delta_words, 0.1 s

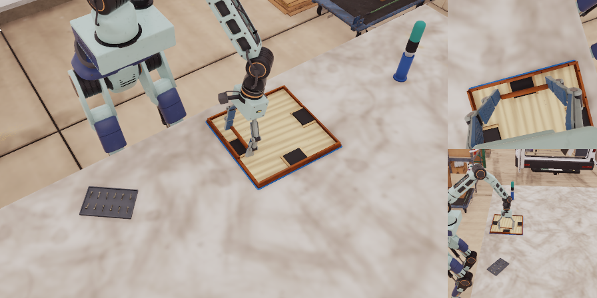R 32 1050 889, -19 98 -10, -50 -1 86, 112. Base. Camera 1099, -1 78 63, 100 1 0

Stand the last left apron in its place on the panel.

R right 1 up 7 near 1 tipnear 9 tipleft 15 close 8 B500500500
